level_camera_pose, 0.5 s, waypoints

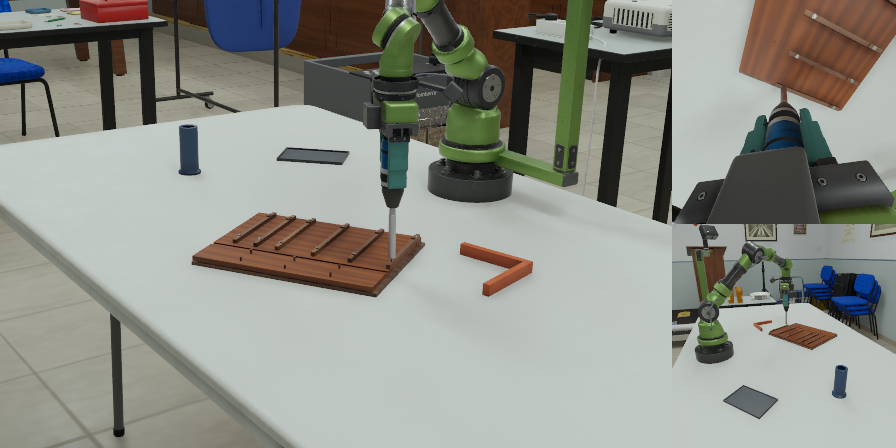R 95 435 1461, 1 100 -1, -18 1 98, 38. Camera 598, 1 33 94, 100 -2 0
R524609615501600499482501598038

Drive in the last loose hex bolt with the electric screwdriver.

R524610616500600500482500598000
